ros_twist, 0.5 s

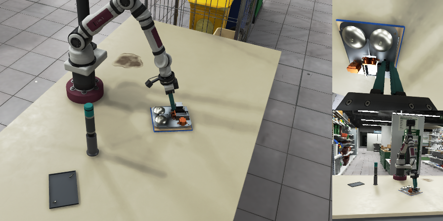R 419 55 791, 23 9 -97, -48 88 -4, 11. Camera 786 -1160 1820, -24 73 -64, 93 36 7

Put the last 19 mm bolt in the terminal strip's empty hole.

twist: {linear: {x: -0.009, y: 0.000, z: 0.047}, angular: {x: 0.00, y: 0.00, z: 0.00}}
gripper: {position: 0.011}
